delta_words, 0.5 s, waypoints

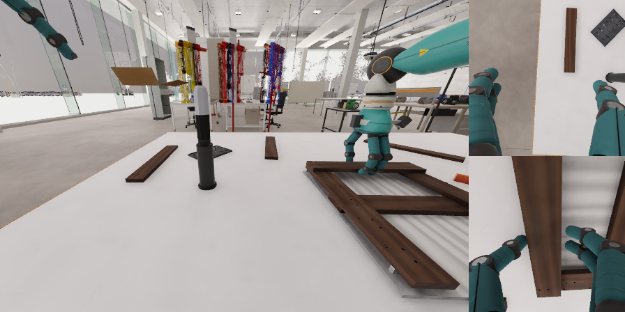R 338 181 387, 0 100 -2, -4 -2 -100, 52, tips 0 -36 145, 12 33 146, -12 33 146. L -373 -71 327, 0 91 42, 100 0 0, 126, tips 0 75 145, 12 -74 147, -12 -74 147. Base. Head 0 22. Camera 223, 0 37 93, 100 0 0

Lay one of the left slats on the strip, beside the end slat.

R left 1 up 21 away 4 tipaway 0 close 1t500500500i500500500m500499500 L right 0 B500500500
